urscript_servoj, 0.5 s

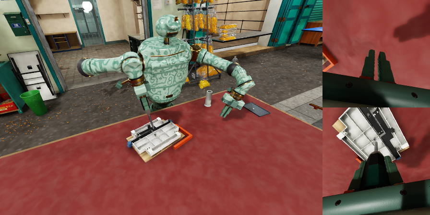R joints 129 63 -100 107 144 -109 -1, 501 -295 220, 4 17 -98, -99 17 -1, 33. L joints 85 36 -69 82 126 -102 37, 580 149 62, -10 -40 -91, 58 72 -38, 8. Torso joints 198. Base. Camera 1079 -452 598, -77 32 -55, 41 91 -5
servoj([2.2578, 1.1011, -1.7485, 1.8652, 2.5133, -1.8956, -0.0234]) # right
rq_move(178) # right
servoj([1.4750, 0.6299, -1.2012, 1.4319, 2.1964, -1.7853, 0.6424]) # left
rq_move(236) # left
set_torso([0.198])
set_base([0.000, 0.000, 0.0000])

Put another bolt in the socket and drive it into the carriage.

servoj([2.3095, 1.1580, -1.8216, 1.8960, 2.5196, -2.0586, 0.0219]) # right
rq_move(255) # right
servoj([1.3898, 0.7245, -1.0854, 1.4546, 2.1613, -1.9462, -0.0915]) # left
rq_move(234) # left
set_torso([0.202])
set_base([0.000, 0.000, -0.0001])
